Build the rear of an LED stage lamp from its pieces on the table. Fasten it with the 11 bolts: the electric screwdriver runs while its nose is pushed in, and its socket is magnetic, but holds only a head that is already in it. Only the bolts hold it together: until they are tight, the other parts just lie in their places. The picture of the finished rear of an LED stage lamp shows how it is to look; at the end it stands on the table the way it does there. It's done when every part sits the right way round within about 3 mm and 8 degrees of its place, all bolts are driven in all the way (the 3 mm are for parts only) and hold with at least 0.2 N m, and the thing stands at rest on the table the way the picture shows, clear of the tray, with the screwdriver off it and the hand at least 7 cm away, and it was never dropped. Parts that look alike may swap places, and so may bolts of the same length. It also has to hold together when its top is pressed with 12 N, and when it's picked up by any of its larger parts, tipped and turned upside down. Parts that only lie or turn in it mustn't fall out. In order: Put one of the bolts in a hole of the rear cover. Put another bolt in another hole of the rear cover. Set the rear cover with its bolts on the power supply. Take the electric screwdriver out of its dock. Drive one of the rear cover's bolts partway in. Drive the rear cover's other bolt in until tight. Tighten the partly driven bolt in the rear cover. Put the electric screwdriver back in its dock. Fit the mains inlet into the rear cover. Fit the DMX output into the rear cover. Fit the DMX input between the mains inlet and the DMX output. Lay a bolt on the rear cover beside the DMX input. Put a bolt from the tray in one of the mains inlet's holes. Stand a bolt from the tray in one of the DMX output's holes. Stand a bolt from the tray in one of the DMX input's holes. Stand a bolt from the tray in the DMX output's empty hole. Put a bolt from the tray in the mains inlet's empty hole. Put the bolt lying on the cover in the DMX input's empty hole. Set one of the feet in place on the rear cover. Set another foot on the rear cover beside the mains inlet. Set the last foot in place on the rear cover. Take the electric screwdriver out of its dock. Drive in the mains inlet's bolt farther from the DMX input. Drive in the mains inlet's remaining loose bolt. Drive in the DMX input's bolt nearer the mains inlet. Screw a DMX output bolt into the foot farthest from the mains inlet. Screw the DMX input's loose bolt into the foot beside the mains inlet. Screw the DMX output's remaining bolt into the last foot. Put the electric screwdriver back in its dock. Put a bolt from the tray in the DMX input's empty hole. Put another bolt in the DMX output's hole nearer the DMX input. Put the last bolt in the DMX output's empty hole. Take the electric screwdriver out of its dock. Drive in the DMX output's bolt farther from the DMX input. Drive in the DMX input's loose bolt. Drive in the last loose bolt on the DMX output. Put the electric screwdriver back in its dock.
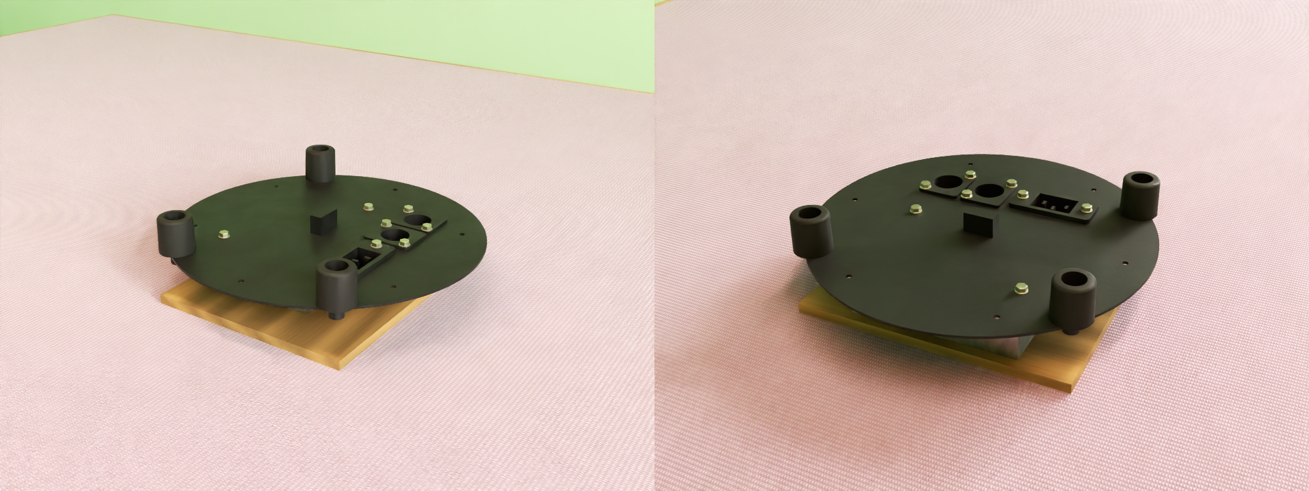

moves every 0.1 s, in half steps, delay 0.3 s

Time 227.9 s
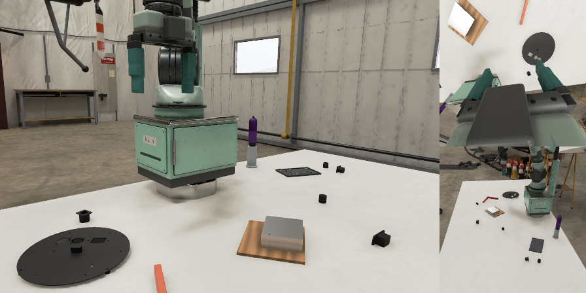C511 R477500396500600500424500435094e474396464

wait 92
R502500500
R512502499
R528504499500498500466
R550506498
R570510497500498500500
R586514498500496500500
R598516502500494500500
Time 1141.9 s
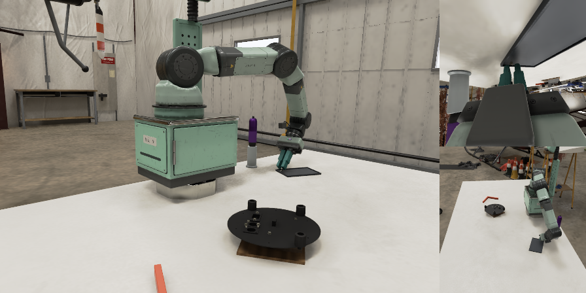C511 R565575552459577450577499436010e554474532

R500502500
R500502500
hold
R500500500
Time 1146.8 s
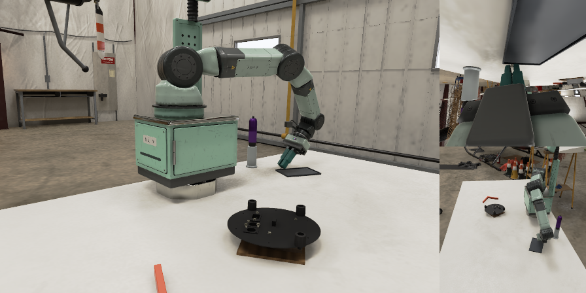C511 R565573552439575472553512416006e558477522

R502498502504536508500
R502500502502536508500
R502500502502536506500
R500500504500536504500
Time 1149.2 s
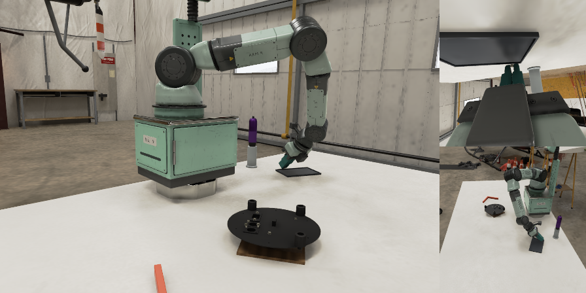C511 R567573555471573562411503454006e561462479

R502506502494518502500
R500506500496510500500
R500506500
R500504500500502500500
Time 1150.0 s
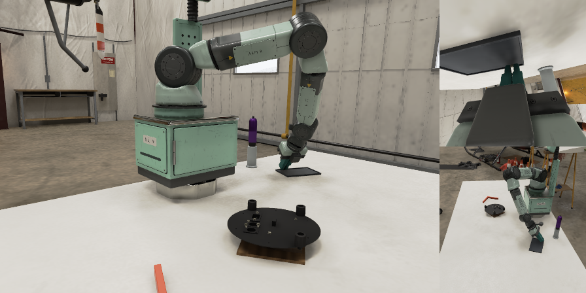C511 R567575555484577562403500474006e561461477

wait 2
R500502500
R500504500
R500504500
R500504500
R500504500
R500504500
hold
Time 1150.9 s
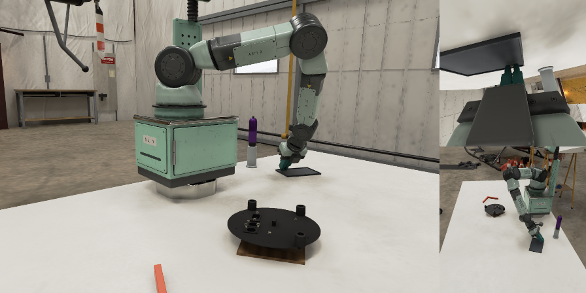C511 R567576555484577562403500474006e561462477

R500500500
hold
hold
hold
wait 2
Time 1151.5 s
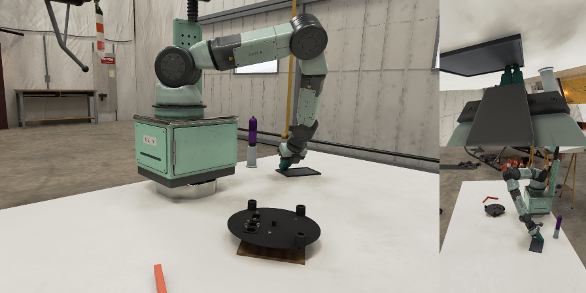C511 R567576555484577562403500474006e561462477

hold
hold
R500500500500500500515
R500500500500500500505
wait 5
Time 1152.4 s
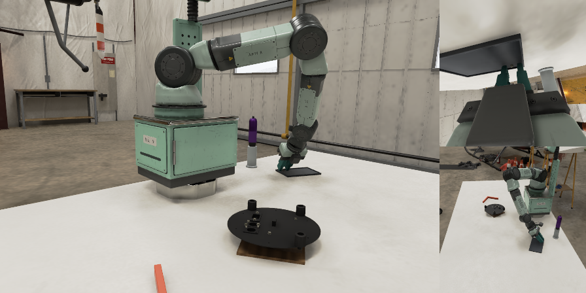C511 R567576555484577562403500474011e561462477

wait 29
R500496500
R500490500500500500511
R500482500504500502500
R502478498508500502500
R502476498514500503500
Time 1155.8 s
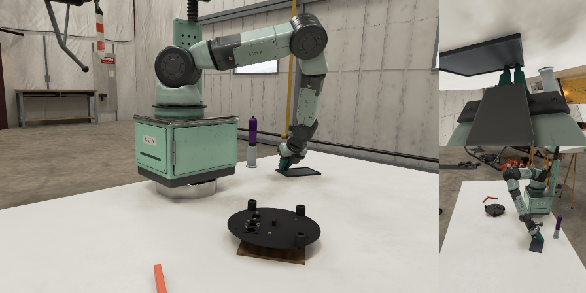C511 R567575555484577562403500474011e561461477

R500476498522500505500
R500482498526502507500
R500490498528502507500
R502496498526502505500
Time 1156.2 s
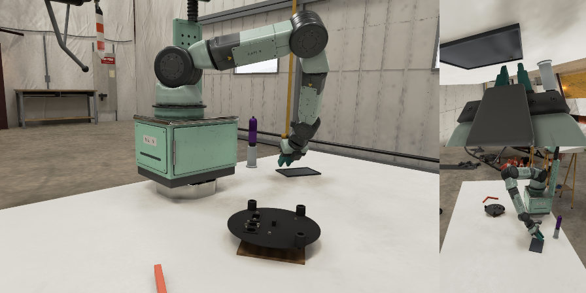C511 R567570555481568571403500475022e560463470

R502500498520500503500
R500504498512500503500
R500506500
R500506500
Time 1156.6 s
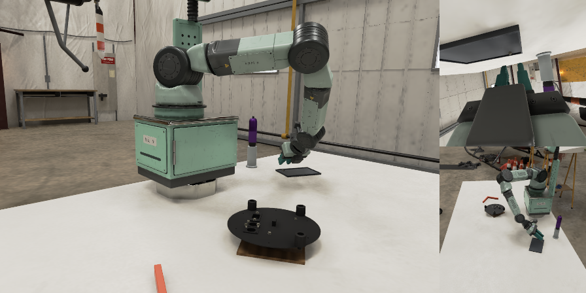C511 R568569555480555581403501475022e559474458

hold
hold
hold
hold
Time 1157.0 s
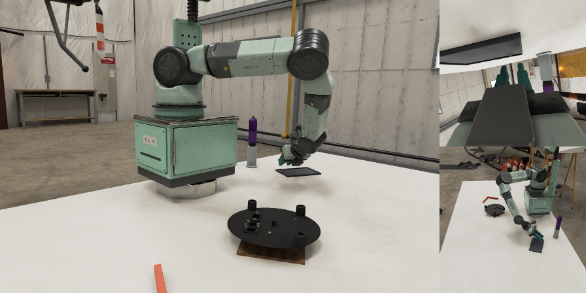C511 R568570555480554582403500476022e559476458

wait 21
R500500500500500500488
R500502500
R500504500500498500500
R500508500500496500500
R500510500500496500500
R500510500500496500500
R500510500500496500500
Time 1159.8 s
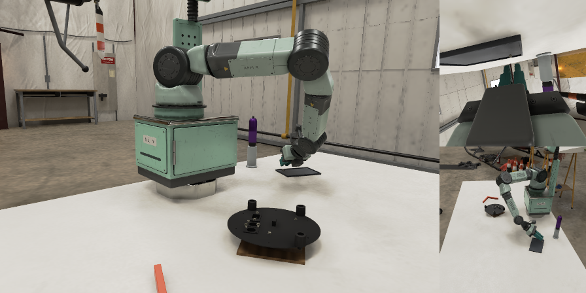C511 R567571555478553582403500474010e559477458

R500510500500496500500
R500510500
R500510500
R500508500
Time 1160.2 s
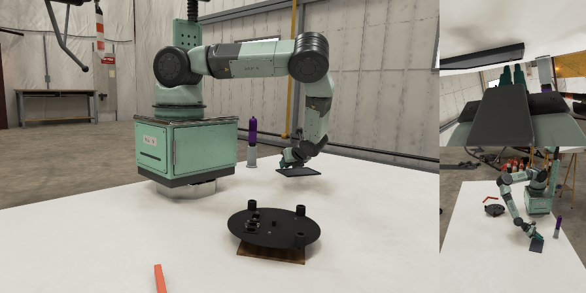C511 R568573555476553581404500471010e560478460

R500506500
R500506500
hold
R500504500
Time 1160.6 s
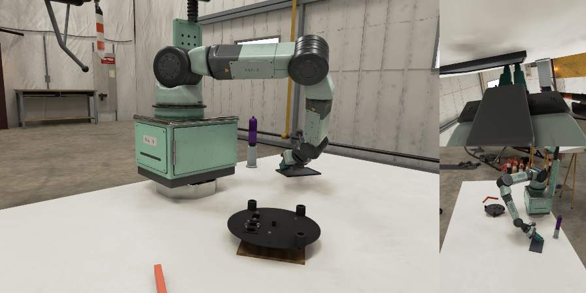C511 R567575555476553581404500471010e560480461

hold
R500500500
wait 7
R500500500500500500490
hold
hold
hold
hold
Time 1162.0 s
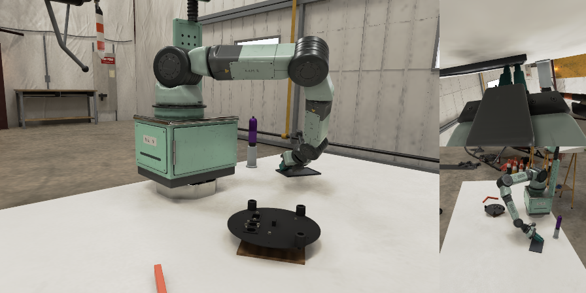C511 R567576555476553581404500471010e560480461

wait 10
R502496500
R502490498
R507484486498500500500
R515480471494502498500
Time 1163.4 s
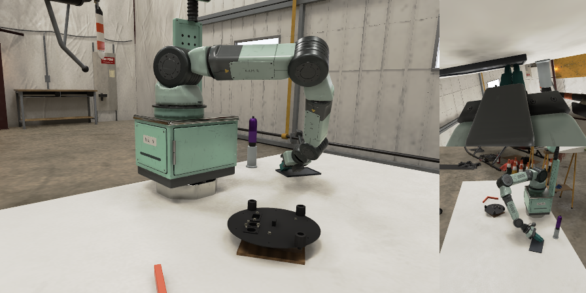C511 R568575555476553581404500471006e560480461

R524476453490504496500
R533474434486506497500
R538478418482508497500
R540482408480508495500
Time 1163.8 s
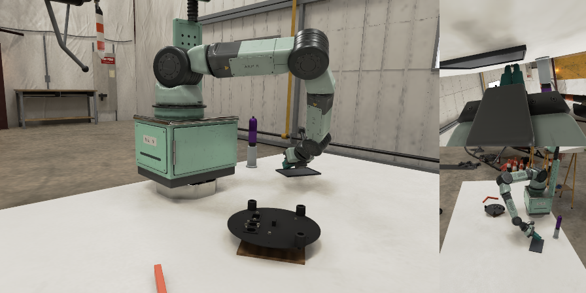C511 R571571549478557579404500473006e559473459

R536486406480508495500
R530486407480508497500
R526486401480510497500
R522488399480508497500
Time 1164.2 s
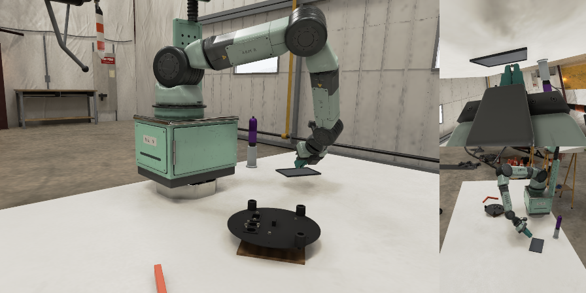C511 R579567530484568572402500479006e555459456

R516490399480508497500
R510492397478508497500
R504492398478508497500
R502490398480510497500
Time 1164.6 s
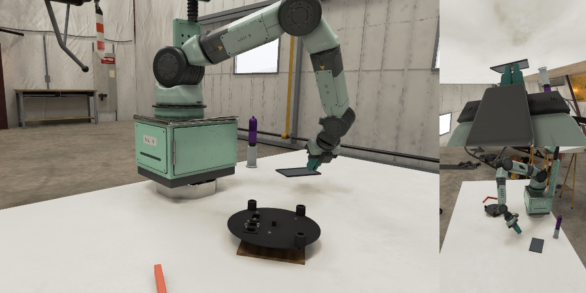C511 R584564508491578561401500485006e549449453

R495490396480510499500
R490492398478508499500
R484492399478508499500
R478492399478508499500
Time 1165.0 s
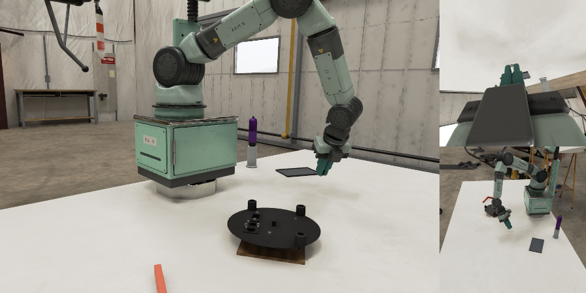C511 R584562486496587549400500492006e544441451

R474494403478510501500
R468498401478510501500
R462498406478508501500
R456496406478508501500
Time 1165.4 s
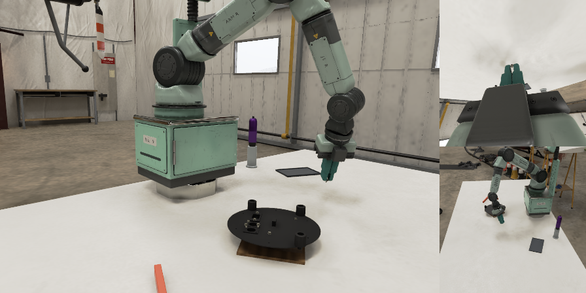C511 R579560464500594534400500499006e539434450

R452496410478508501500
R448498414478510501500
R442498414478510503500
R436498415478510503500
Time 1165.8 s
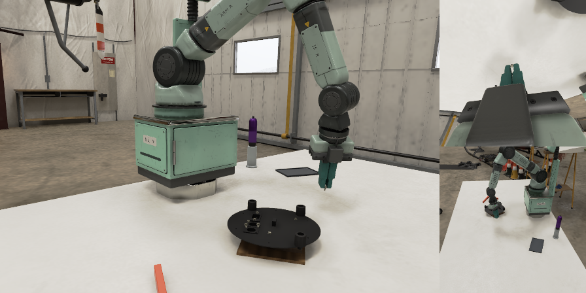C511 R570560444501598519400500505006e535430449

R432500419478508503500
R429502425478508503500
R427502427478510503500
R423502431478510505500
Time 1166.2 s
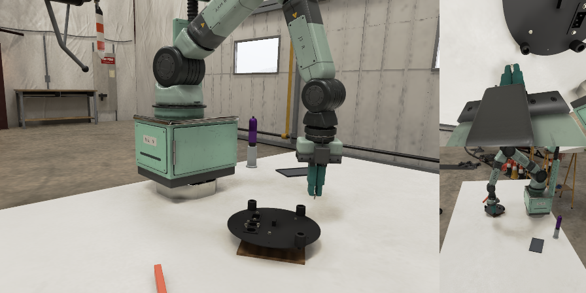C511 R555559424500600501401500513006e531427447

R417504436478510505500
R419508443478508505500
R422512451480508505500
R428514459484508505500
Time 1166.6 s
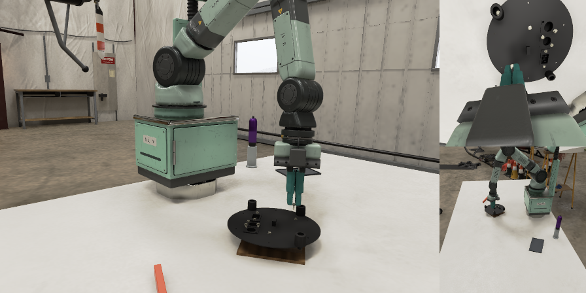C511 R540560411498599487402500519006e528426445

R447516472488506503500
R463516482492504502500
R482512493
R494508498498500500500
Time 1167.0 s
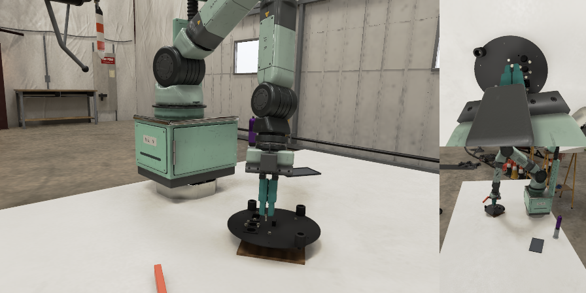C511 R525563402494597476403500525006e528428441

R500504500498500500500
hold
hold
hold
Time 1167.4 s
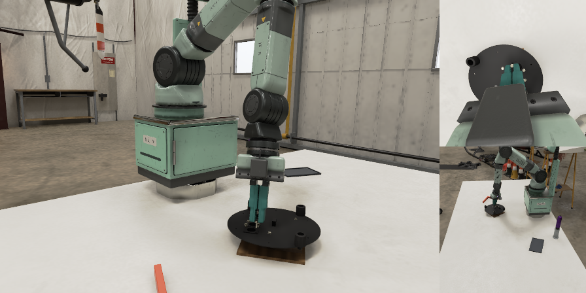C511 R523565401493596474403500525006e529430440

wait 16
R500502500
R500504500
R500506500
R500508500
R500508500
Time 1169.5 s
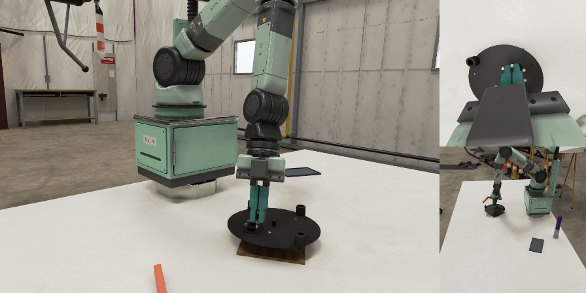C511 R523565401493596474403500525006e529431440

R500508500
R500508502
R500508502
R500508502
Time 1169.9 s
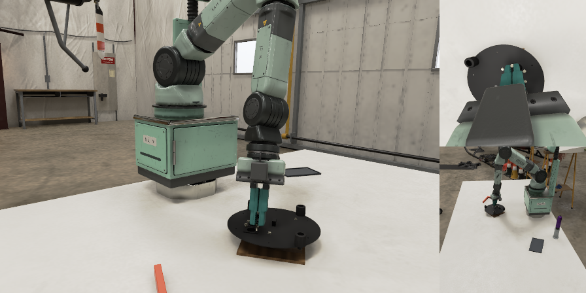C511 R523567401493596474403500525006e529432439

R500508502
R500508500
R500508500
R500508502
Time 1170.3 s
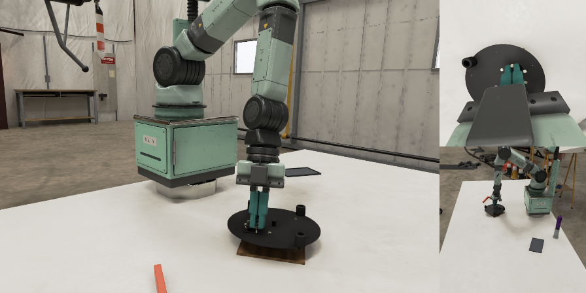C511 R523569401493596474403500525006e530433439

R500500500
hold
hold
hold
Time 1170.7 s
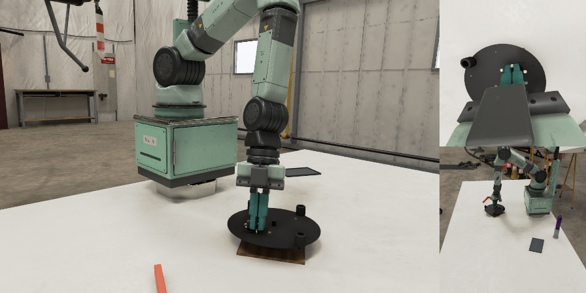C511 R523569401493596474403500525006e530434439

hold
hold
hold
R500500500500500500514
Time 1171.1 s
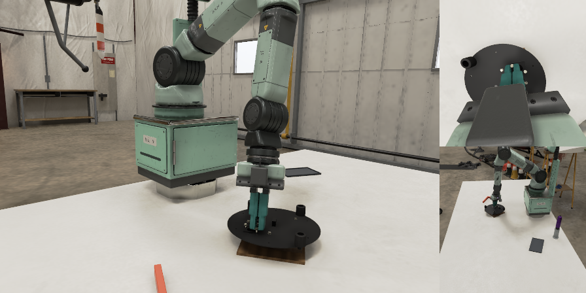C511 R523569401493596474403500525006e530434438

R500500500500500500504
hold
hold
hold
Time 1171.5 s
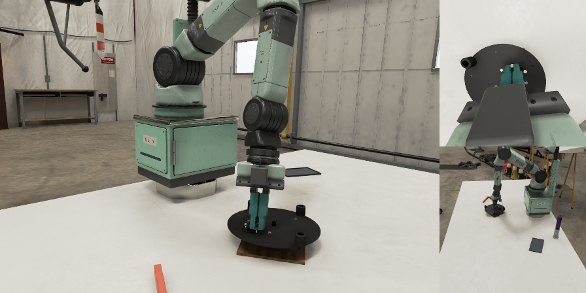C511 R523569401493596474403500525007e530434438

hold
hold
hold
hold
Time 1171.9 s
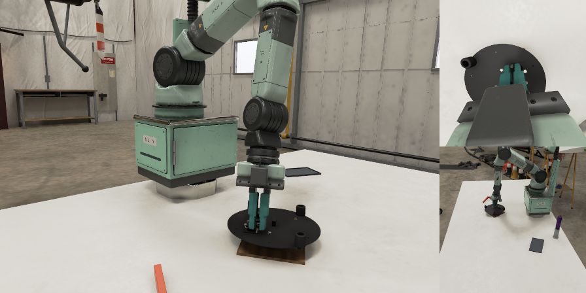C511 R523569401493596474403500525010e530434438

hold
hold
hold
hold
